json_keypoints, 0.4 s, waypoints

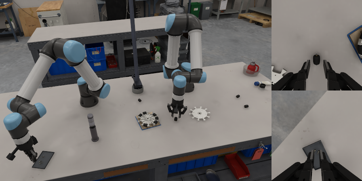R 607 -718 76, 0 0 -100, -71 -70 -1, 13. L 432 185 52, 0 0 -100, -47 -88 0, 36. Camera 1388 -263 958, -82 14 -56, 20 98 -4
{"right": {"points": [606.4, -718.2, 195.6, 618.7, -706.1, 75.7, 595.1, -729.6, 75.5]}, "left": {"points": [432.1, 185.7, 172.3, 418.9, 160.4, 52.4, 445.2, 210.3, 52.2]}}

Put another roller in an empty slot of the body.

{"right": {"points": [606.5, -718.3, 195.5, 618.8, -706.1, 75.6, 595.1, -729.6, 75.4]}, "left": {"points": [433.1, 187.5, 153.5, 420.0, 162.1, 33.6, 445.9, 212.0, 33.4]}}
